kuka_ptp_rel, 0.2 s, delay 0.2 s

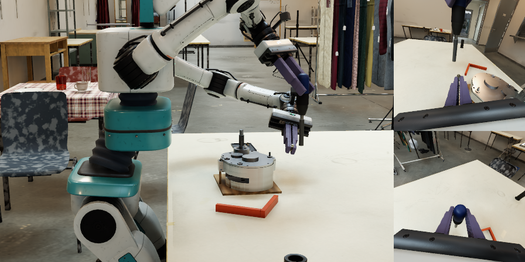R joints 128 13 -112 103 -93 99 125, 506 -145 298, 50 -50 -70, -71 -71 0, 34. L joints 62 27 -76 73 -45 56 -67, 488 -65 110, -17 -91 -37, -97 7 25, 4. Torso joints 310. Base. Camera 140 -1693 519, 4 98 -21, 100 -4 -1

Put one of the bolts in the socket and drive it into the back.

R: GRIP(24.2)
L: PTP_REL {A1 -2.00, A2 -4.65, A3 2.60, A4 -5.64, A5 0.91, A6 1.49, A7 -8.22}
L: GRIP(0.0)
